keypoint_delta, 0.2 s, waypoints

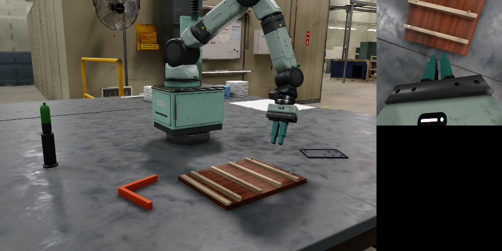R 300 281 1000, -23 90 -38, -85 0 53, 13. Camera 371, 0 22 97, 100 0 0

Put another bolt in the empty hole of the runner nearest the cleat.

R590522571498467451493467441
